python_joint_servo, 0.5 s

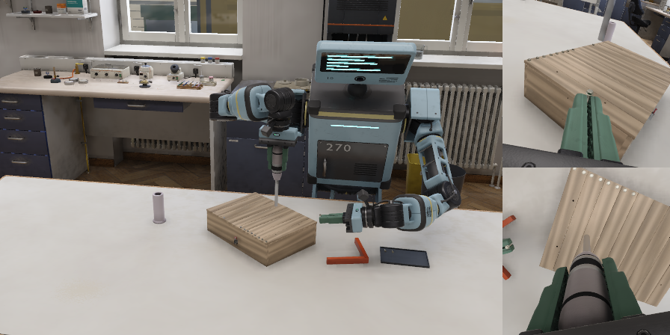R joints 137 42 -85 93 -78 104 57, 534 -238 1051, 3 0 -100, -9 -100 0, 32. L joints 80 13 -50 74 -68 57 -69, 559 -86 893, -8 -98 -19, -100 8 0, 2. Torso joints 363. Base. Camera 2054 -69 1643, -92 -15 -37, -17 99 1
right.servo_j([2.383, 0.738, -1.485, 1.616, -1.367, 1.822, 0.999])
right.gripper.move(0.032)
left.servo_j([1.389, 0.227, -0.869, 1.296, -1.180, 0.994, -1.206])
left.gripper.move(0.002)
torso.move(0.363)
base.move(0.000, 0.000, 0.000)

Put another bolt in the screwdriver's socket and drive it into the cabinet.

right.servo_j([2.403, 0.427, -1.484, 1.440, -1.342, 1.802, 1.137])
right.gripper.move(0.000)
left.servo_j([1.366, 0.246, -0.842, 1.298, -1.145, 1.020, -1.239])
left.gripper.move(0.000)
torso.move(0.366)
